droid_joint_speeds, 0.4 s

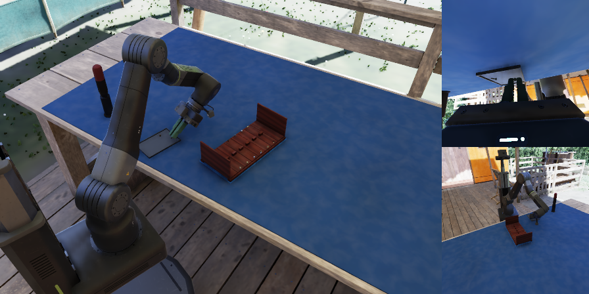R joints -27 50 72 22 102 27, 420 208 34, -76 1 -65, -6 -100 5, 6. Torso joints 303. Base. Camera -75 -755 958, 44 59 -68, 79 -61 -2

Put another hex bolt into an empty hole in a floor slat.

[0.00, -0.32, 0.23, -0.48, -0.49, 0.54, 1.00, 0.000, 0.000, 0.000, 0.000]
